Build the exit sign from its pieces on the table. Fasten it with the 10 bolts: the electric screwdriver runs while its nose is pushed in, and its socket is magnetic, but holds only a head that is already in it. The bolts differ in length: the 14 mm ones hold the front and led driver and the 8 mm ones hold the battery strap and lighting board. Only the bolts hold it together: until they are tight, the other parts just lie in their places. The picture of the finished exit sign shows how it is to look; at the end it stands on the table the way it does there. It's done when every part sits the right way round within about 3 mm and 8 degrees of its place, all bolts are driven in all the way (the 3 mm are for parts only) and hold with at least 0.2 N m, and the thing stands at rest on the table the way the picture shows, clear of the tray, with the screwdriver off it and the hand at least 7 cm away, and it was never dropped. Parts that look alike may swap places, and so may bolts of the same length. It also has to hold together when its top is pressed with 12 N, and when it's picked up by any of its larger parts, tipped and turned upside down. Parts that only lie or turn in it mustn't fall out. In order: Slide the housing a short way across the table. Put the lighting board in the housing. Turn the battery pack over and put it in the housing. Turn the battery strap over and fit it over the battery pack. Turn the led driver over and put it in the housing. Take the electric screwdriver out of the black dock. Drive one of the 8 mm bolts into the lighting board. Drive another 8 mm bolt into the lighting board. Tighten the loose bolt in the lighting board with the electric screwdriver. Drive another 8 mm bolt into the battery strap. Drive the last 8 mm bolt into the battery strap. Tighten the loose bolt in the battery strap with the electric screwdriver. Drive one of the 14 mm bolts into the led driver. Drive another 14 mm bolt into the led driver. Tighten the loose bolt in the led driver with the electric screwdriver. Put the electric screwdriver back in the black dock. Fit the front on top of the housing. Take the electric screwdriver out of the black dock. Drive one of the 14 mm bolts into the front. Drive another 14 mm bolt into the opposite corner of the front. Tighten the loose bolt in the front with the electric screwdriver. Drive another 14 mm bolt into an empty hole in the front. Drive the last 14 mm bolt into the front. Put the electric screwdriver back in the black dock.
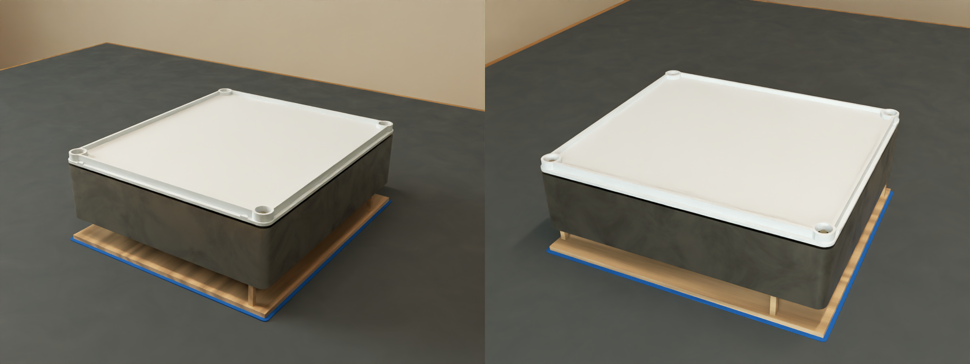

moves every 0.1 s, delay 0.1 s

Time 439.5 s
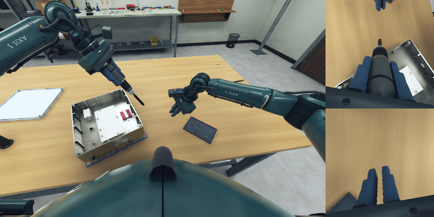C548 R514613342459591505453474584010e598557297 L461563343543590502480511403030e388537288 E500548

R539509495518464484500 L496476494488464517500
R539509494516463483500 L495485492491463516500e512474507
R539509494514464482500 L495495491493465515500
R540508495512465482500 L494508492494469513500
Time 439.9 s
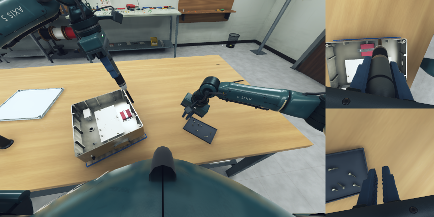C548 R531617340477596512413474541010e605553293 L459555340519598502531496405030e394526292 E500548

R538507496510467483504 L495520493496474511500
R533506497507472485500 L496530494498481508500
R526506497505477487497 L498535495499488506500
R519504498503484491500 L498535497499493503500
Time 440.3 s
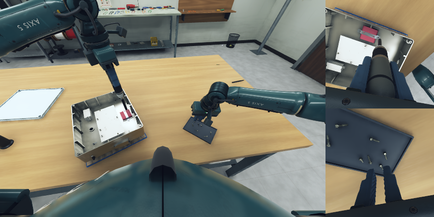C548 R546620338493598518400493496014e611550289 L457565337504600501561499421030e395524293 E500548

R512503499502490495500 L499530499
R506501499 L499522500
R501500499500499499500 L499516500
R500500500 L500509500
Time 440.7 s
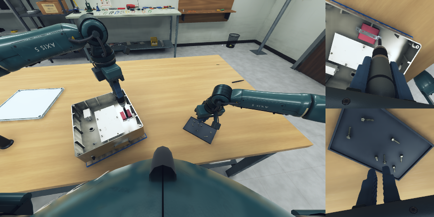C548 R550621337497598520401500483011e614549287 L456577337502600501564499423030e394530293 E500548

L500505500
hold
hold
hold
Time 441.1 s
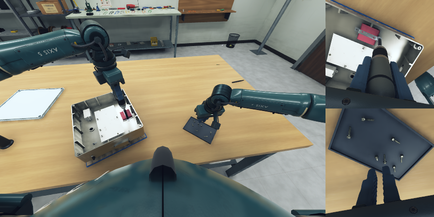C548 R550621338497598520401500483011e613549287 L456579337502600501564499423030e394531293 E500548

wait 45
R500501498 L501500500
R501503494500501500500 L501501500
R502507490500503500500 L501502500
R503510486500504500500 L501502499
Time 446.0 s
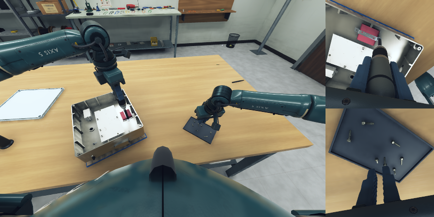C548 R550622336497598520401500484011e614549287 L456580337502600501564499423030e394531293 E500548

R503511485500504500500
R502510489500503500500
R502508495500502500500 L500500500
R501505501
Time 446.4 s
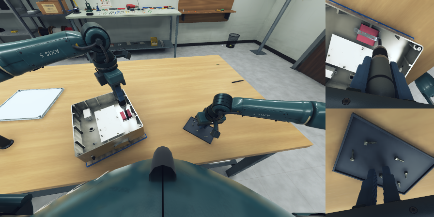C548 R551626331498598520401500489011e615551284 L457580337502600501564499423030e394531293 E500548

R500503504
R499501506
R500500507
R499499508
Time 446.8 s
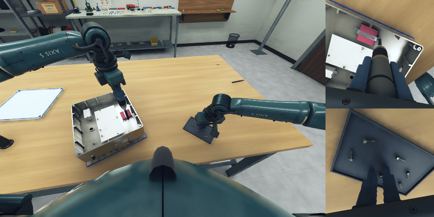C548 R551628333498598520401500490011e615551285 L457580337502600501564499423030e394531294 E500548

R499499509e496496505
R499499509
R500500507
R500501505
